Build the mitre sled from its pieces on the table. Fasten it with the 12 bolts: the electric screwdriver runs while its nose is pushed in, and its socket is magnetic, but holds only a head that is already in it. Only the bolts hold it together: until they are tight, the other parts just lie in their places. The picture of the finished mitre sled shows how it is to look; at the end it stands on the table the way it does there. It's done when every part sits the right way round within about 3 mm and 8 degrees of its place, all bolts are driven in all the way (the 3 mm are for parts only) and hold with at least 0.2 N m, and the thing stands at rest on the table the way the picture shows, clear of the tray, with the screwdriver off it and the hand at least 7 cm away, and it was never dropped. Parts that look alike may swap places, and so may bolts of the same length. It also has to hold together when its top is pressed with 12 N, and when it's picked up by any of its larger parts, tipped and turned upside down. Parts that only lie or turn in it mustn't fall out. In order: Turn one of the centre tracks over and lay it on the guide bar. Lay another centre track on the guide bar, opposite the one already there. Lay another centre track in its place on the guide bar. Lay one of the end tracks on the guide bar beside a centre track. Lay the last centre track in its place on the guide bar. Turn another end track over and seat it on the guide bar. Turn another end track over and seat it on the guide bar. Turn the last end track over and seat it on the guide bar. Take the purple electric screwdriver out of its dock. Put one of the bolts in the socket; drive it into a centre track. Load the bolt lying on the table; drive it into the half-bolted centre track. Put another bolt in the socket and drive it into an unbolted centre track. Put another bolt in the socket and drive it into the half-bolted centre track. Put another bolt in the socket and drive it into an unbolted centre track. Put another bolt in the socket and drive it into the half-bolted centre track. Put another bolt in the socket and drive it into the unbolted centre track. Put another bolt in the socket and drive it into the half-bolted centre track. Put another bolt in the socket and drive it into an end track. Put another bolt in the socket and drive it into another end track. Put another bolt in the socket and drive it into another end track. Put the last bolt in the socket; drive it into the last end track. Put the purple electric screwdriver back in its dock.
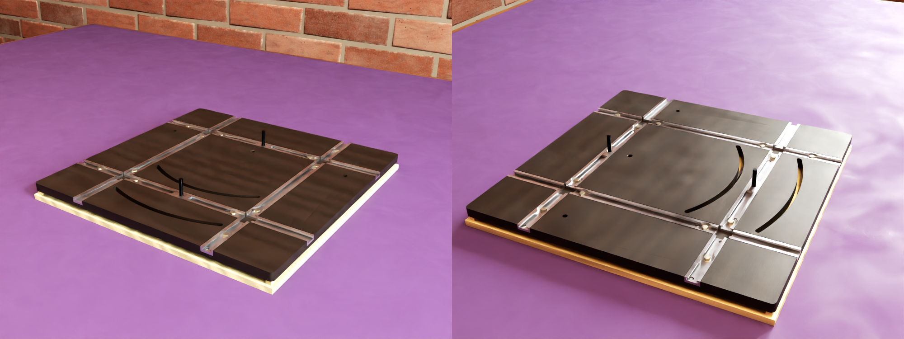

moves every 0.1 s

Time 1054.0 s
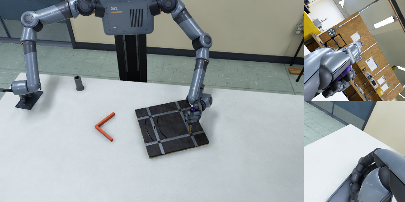C545 R316767514472596497495502600000t518539607i524552609m506544575r487540567e346668559 L537721447408478469465519592000t570407579i525453584m506464573r487463573e575704565

Rt500503500
Rt500499500
Rt500501499i500497498m500500499r500500499
Rt501502498i500496497m500500497r500500497
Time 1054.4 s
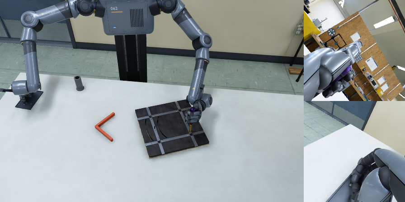C545 R316767514472596497495502600000t517539607i524551609m506544574r487541566e346668559 L537721447408478469465519592000t570407579i525453584m506464573r487463573e575704565

Rt501503498i500496497
Ri500496498m500500497r500500497
Rm500500497r500500497
Rm500500497
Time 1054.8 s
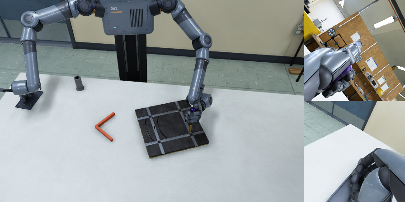C545 R316767514472596497495502600000t517539607i524550609m506544570r487541562e346668559 L537721447408478469465519592000t570407579i525453584m506464573r487463573e575704565

Rr500501498
Rm500500498
Rt501503499r500501499
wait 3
R500498499
R500496500 L502506501
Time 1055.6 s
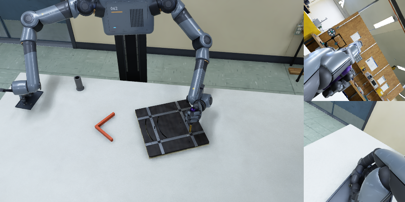C545 R316766514472596497495502600000t517539607i524550609m506544568r487542561e346668559 L537721447408478469465519592000t570407579i525453584m506464573r487463573e575704565

R501494500 L502505501
R502491499500501501500t501504499 L502503501
R507488497500505501500 L502501501
R513487496500509501500 L502500500
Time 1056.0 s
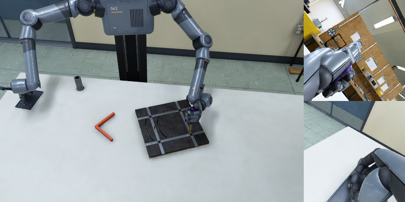C545 R317763514471596497498502600000t517539607i524550609m506544568r487542561e345666560 L537721448408478469465519592000t570407579i525453584m506464573r487463573e575704566

R521489495499515502500 L502496500
R527492493498521502500 L501491501
R531495492498525503500 L499485502
R533496492499528503500 L497481503
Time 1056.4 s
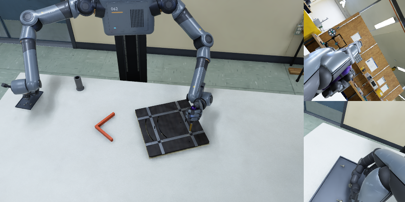C545 R329759511468595504527505596000t517539607i524550609m506544568r487542561e346666557 L537717448408477468464518592000t570406579i525453584m506464572r487463572e577703567

R534497491499528503500t501503498 L494480503501501499500
R535497489499529504500 L491480503
R534497489500529504500 L487483504500501500500
R534497490500529503500 L483484506500502500500
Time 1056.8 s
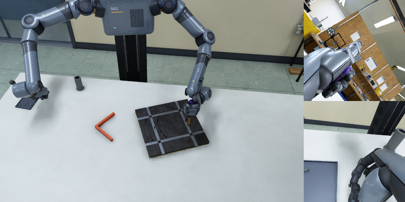C545 R344757507467593518565509575000t517539607i524550609m506544568r487542561e348670554 L533709449408477469465517592000t570406579i525453584m506464572r487463572e579702571

R534497491501529503500 L479485508499503500500
R534496491501529503500 L476487510499503500500
R535497490501529503500e501499497 L473490510500503499500
R534497490502529503500 L470492510499503499500
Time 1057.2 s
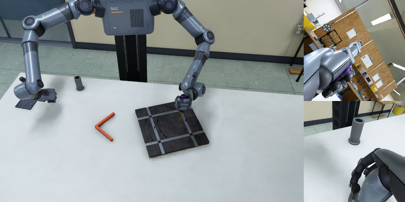C545 R360756503473591533591512540000t517539607i524550609m506544568r487542561e349671552 L523704453406477474469517594000t570406579i525453584m506464572r487463572e579703573

R533497490502528503500 L469493511499503500500r500499497
R533497490502528503500 L468493512499504500500
R532497491503529503500 L469493512499504500500
R532497491503529502500 L469493511500503500500
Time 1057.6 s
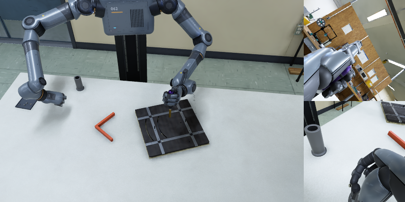C545 R375754498486588546599516499000t517539607i524550609m506544568r487542561e349671552 L509701458405476479474519595000t570406579i525453584m506464572r487463572e576707574

R532497491505527502500 L470493511500503499500
R532497490507524503500 L470494512499504499500
R534497489510521504500e505502491 L469494512499504500500
R535497490513519503500 L470494511500504500500
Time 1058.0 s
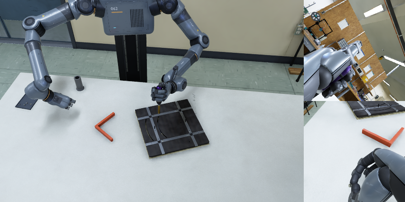C545 R390752494501581558591524465000t517539607i524550609m506544568r487542561e350671551 L495698464404476484479519596000t570406579i525453584m506464572r487463572e572710575

R535497489514517502500 L470494512500504499500
R535498490515516502500 L470493512499503499500
R535498490516515501500 L470492512499503500500
R535497491517515499500 L470493512500503500500
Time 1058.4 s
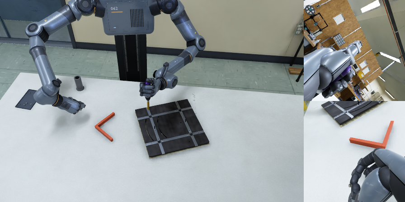C545 R406751490516566574579536451000t517539607i524550609m506544568r487542561e355676543 L482695469404475489484520597000t570406579i525453584m506464572r487463572e567714575

R536497492517515498500 L469493512500504500500
R535498492516515498500 L469493512499504500500
R535498491516515496500e513509488 L470493511499503499500
R534498490515515495500 L470495511500503499500
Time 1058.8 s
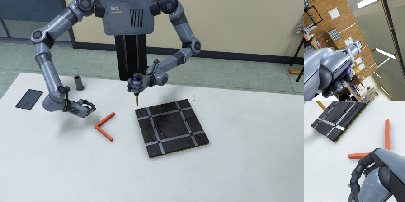C545 R423749486536544582569547445000t517539607i524550609m506544568r487542561e362682537 L468693474403475494489520597000t570406579i525453584m506464572r487463572e561718574

R534498490515516494500 L470497512500503500500
R535499492515516493500 L472499511499502500500
R535499493515515492500 L474501510499502499500
R534498492514515492500 L477501508500502499500
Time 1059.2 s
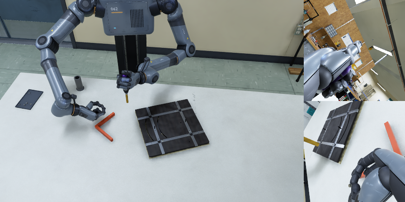C545 R439747482558520579561553441000t517539607i524550609m506544568r487542561e368688534 L456692479403475498493521597000t570406579i525453584m506464572r487463572e553722574

R534498493513515491500 L480502507
R532499495511514491500 L483503507500501500500
R528498499509511492500e505509504 L487504506
R525496503507508494500 L492504504
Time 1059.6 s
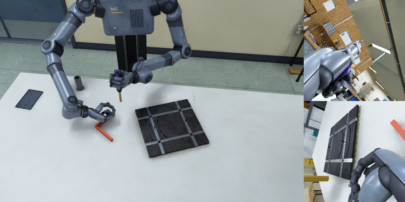C545 R453746479574498567556556439000t517539607i524550609m506544568r487542561e371694535 L448694482403474500494521598000t570406579i525453584m506465572r487463572e548724574

R520497505504506496500 L496504502
R515497506 L497503502
R509497505 L498502501
R505499505
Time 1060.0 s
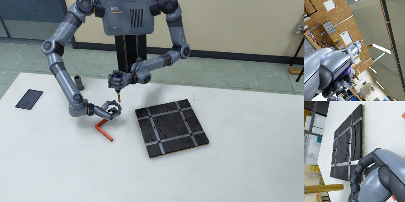C545 R461744481577493563555556439000t517539607i524550609m506544568r487542561e371695537 L447695483403474500494521598000t570406579i525453584m506465572r487463572e547725575

L500500500
R501499501
hold
hold
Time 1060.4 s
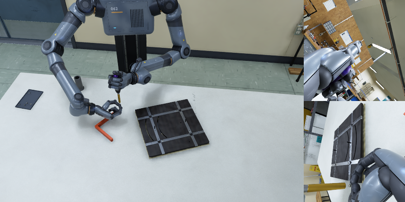C545 R461744481577493563555556438000t517539607i524550609m506544568r487542561e371695537 L447696482403475500494521598000t570406579i525453584m506465572r487463572e547725575

hold
hold
hold
hold
hold
hold
hold
hold
hold
hold
hold
hold
hold
hold
hold
hold
Rt502504498
hold
hold
Rt502503498
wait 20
L500501501
L500502501
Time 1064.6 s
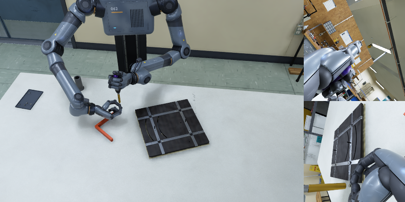C545 R461744481577493563555556438000t517539607i524550609m506544568r487542561e371695537 L447696483403474500494521598000t570406579i525453584m506465572r487463572e547725575

L499502501
L499502501
L499502501499499499500
L499502500
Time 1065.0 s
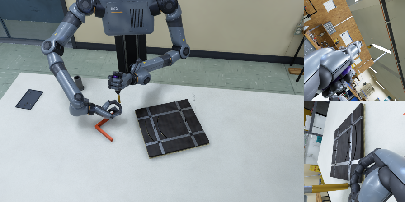C545 R461744481577493563555556438000t517539607i524550609m506544568r487542561e371695537 L446697483403475499493522597000t570406579i525453584m506465572r487463572e546725575

hold
hold
hold
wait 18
L500501501
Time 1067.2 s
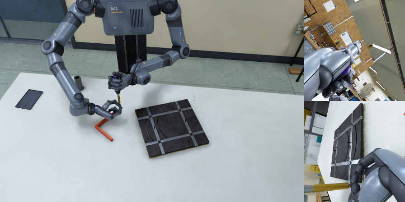C545 R461744481577493563555556438000t517539607i524550609m506544568r487542561e371695537 L446697483403475499493522597000t570406579i525453584m506465572r487463572e546725575

hold
L500501500
hold
L501500501
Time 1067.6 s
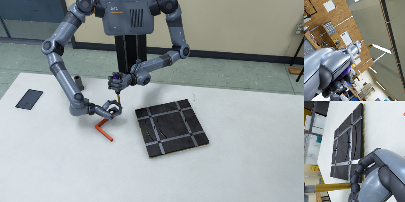C545 R461744481577493563555556438000t517539607i524550609m506544568r487542561e371695537 L446698483403475499493522597000t570406579i525453584m506465572r487463572e546725575

hold
L500500501
L499501501
L498501500
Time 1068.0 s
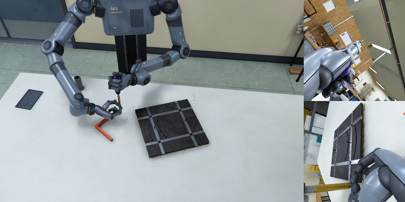C545 R461744481577493563555556438000t517539607i524550609m506544568r487542561e371695537 L446698483403475499493522597000t570406579i525453584m506464572r487463572e546725576

L499500499
L500499498
L502499499
L502500500
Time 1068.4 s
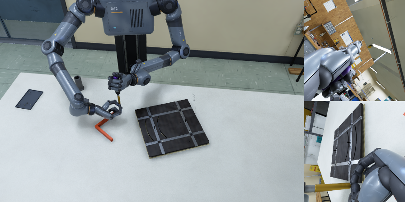C545 R461744481577493563555556438000t517539607i524550609m506544568r487542561e371695537 L446698482403475499493522597000t570406579i525453584m506465572r487463572e546725575

L502500501
Ri500497498 L501500502
L500499502
hold
L499500501
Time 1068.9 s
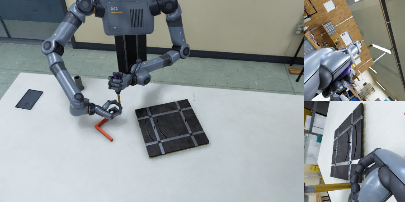C545 R461744481577493563555556438000t517539607i524550609m506544568r487542561e371695537 L446698483403475499493522597000t570406579i525453584m506464572r487463572e546725576

L499500500
hold
L500499499
hold
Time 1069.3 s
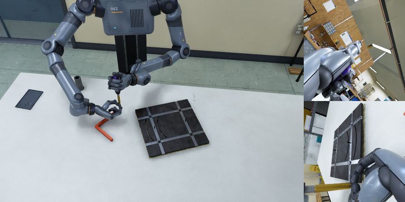C545 R461744481577493563555556438000t517539607i524550609m506544568r487542561e371695537 L446698483403475499493522597000t570406579i525453584m506465572r487463572e546725575

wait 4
Rt502504498
hold
Le507496496
hold
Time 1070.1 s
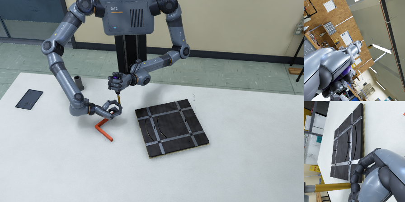C545 R461744481577493563555556438000t517539607i524550609m506544568r487542561e371695537 L446698483403475499493522597000t570406579i525453584m506465572r487463572e547724575

L501500501
hold
hold
hold
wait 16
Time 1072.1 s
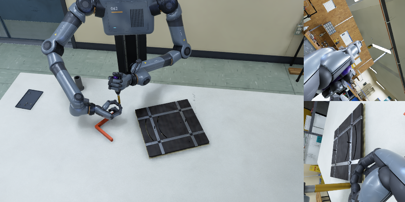C545 R461744481577493563555556438000t517539607i524550609m506544568r487542561e371695537 L446698483403475499493522597000t570406579i525453584m506465572r487463572e548724574

R500500500500501500500
R500500501500505500500
R499500501500509500500
R499499502500512500500
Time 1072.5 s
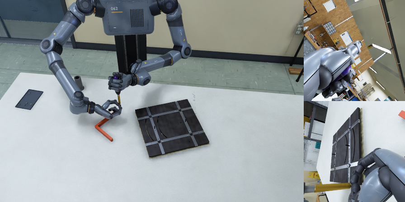C545 R461744481583493555549556434000t517539607i524550609m506544568r487542561e369695540 L446698483403475499493522597000t570406579i525453584m506465572r487463572e548724574

R499499502500514500500
R498500502500515500500
R499500502500516500500
R499500502500517500500
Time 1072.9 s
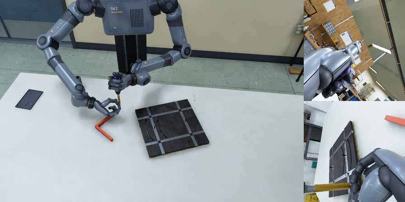C545 R461744481594493535532556424000t517539607i524550609m506544568r487542561e362694548 L446698483403475499493522597000t570406579i525453584m506465572r487463572e548724574

R500500502500517500500e489501520
R500500502500516500500
R500499502500517499500 L500500500
R500499502500517499500
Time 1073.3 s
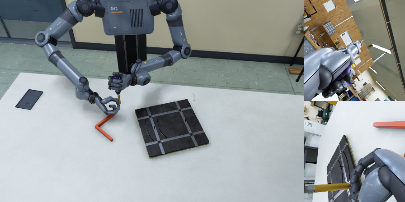C545 R461744481599493510512556418000t517539607i524550609m506544568r487542561e358694555 L446698483403475499493522597000t570406579i525453584m506465572r487463572e548724574

R501499502500517500500
R500499502500517500500
R500499502500516500500
R501500502500516500500
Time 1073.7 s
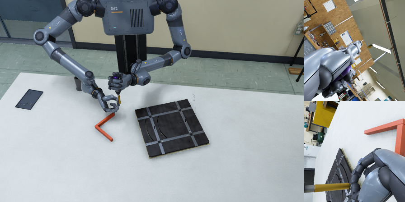C545 R461744481599493485491556418000t517539607i524550609m506544568r487542561e355692557 L446698483403475499493522597000t570406579i525453584m506465572r487463572e548724574

R501500501500517500500
R501500502500517500500
R501499503500516500500
R501500502500516500500
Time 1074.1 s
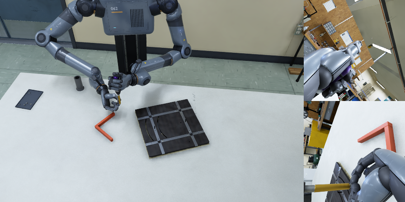C545 R461744481592493461471556423000t517539607i524550609m506544568r487542561e356694558 L446698483403475499493522597000t570406579i525453584m506465572r487463572e548724574

R501500501500515500500
R501499501500512499500
R501499501500509499500
R501499501500505500500
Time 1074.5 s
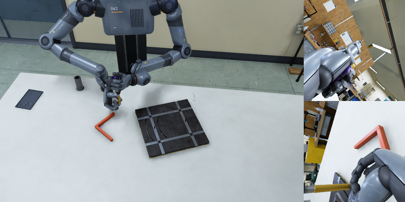C545 R461744480584493446459557429000t517539607i524550609m506544568r487542561e359700561 L446698483403475499493522597000t569406579i525453584m506465572r487463572e548724574

hold
R500500500
R500500500
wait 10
L499500501
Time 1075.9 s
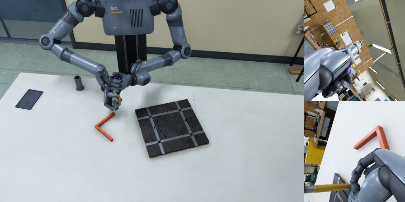C545 R461744480584493446458556429000t517539607i524550609m506544568r487542561e360700561 L446698483403475499493522597000t569406579i525453584m506465572r487463572e548724574

hold
L499500500
hold
L500499501
hold
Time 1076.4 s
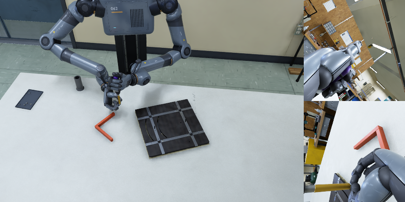C545 R461744480584493446458556429000t517539607i524550609m506544568r487542561e360700561 L446698483403475499493522597000t569406579i525453584m506465572r487463572e548724574

L499500501
hold
L498500499
L499499498
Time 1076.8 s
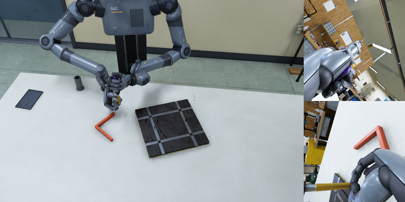C545 R461744480584493446458556429000t517539607i524550609m506544568r487542561e360700561 L445699483403475499493522597000t569406579i525453584m506465572r487463572e547724574

L501499499
L502500500
L503500501
hold
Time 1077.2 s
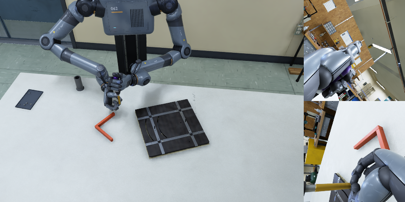C545 R461744480584493446458556429000t517539607i524550609m506544568r487542561e360700561 L446699483403475499493522597000t569406579i525453584m506465572r487463572e548724574

L500500502
hold
L499499501
L499500500
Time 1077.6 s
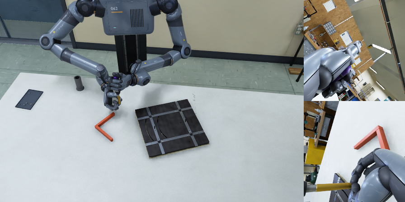C545 R461744480584493446458556429000t517539607i524550609m506544568r487542561e360700561 L446699483403475499493522597000t569406579i525453584m506465572r487463572e548724574

hold
hold
hold
hold
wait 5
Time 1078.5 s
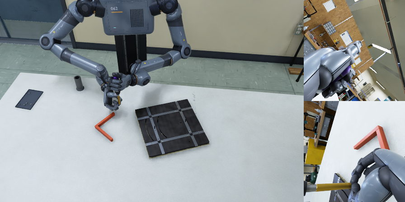C545 R461744480584493446458556429000t517539607i524550609m506544568r487542561e360700561 L446699483403475499493522597000t569406579i525453584m506465572r487463572e548724574

Le505498496
hold
hold
hold
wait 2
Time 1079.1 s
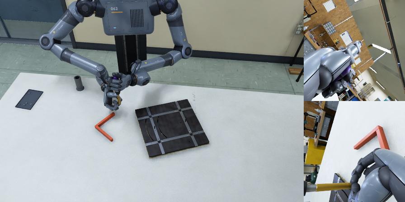C545 R461744480584493446458556429000t517539607i524550609m506544568r487542561e360700561 L446699483403475499493522597000t569406579i525453584m506465572r487463572e549724573

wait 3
Rt501502499i500498499
Rt500501500i500499500
Rt500499500i500501500
Rt500498500i500502500
Rt500497500i500503500
Rt500496500i500503500
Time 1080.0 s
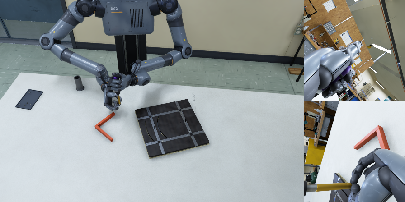C545 R461744480584493446458556429000t517538607i524552609m506544568r487542561e360700561 L446699483403475499493522597000t569406579i525453584m506465572r487463572e549724573

Rt501493500i501508500m500500502r500499502 L500499500
Rt501492500m500500504r500499504
Rm500500505r500499505
Rt500497501m500500505
